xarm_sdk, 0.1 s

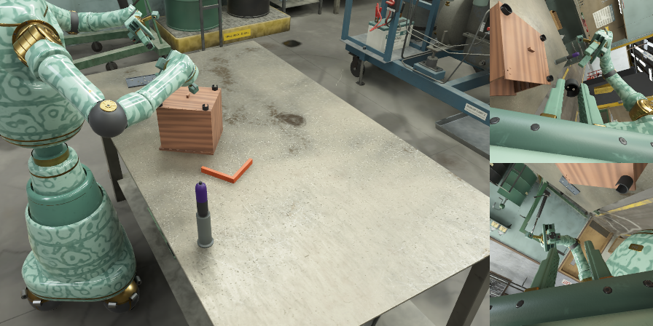R 403 -187 1089, 0 94 -35, -67 -26 -70, 39. L 426 30 1093, 0 -98 -20, -59 -16 79, 21. Base. Camera 7 -1523 1711, 37 71 -59, 88 -47 -1
right.set_servo_cartesian([403.3, -186.7, 1089.2, -116.6, 38.9, -17.4])
right.set_gripper_position(305)
left.set_servo_cartesian([426.4, 30.2, 1093.1, 103.9, -35.6, -8.2])
left.set_gripper_position(165)
base.move(0.0, 0.0, 0.0)

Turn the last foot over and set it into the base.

right.set_servo_cartesian([395.1, -239.2, 1082.2, -123.3, 30.8, -18.2])
right.set_gripper_position(351)
left.set_servo_cartesian([432.2, 22.3, 1081.3, 115.4, -38.1, -16.6])
left.set_gripper_position(1)
base.move(0.0, 0.1, 0.0)
